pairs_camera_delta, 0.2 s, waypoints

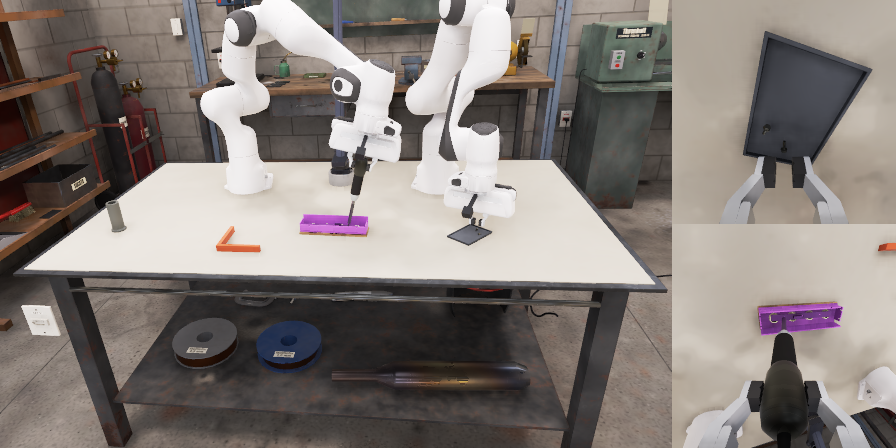R 72 -169 1398, -17 87 47, -97 -24 10, 35. L 419 -9 1449, 6 90 43, -83 -20 52, 14. Camera 674, -5 -90 -43

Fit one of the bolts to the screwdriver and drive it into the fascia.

R: position x=-1 y=+1 z=+1 rotation rx=-0.6 ry=+0.1 rz=-0.4 grip=-35 | L: position x=+0 y=+0 z=+0
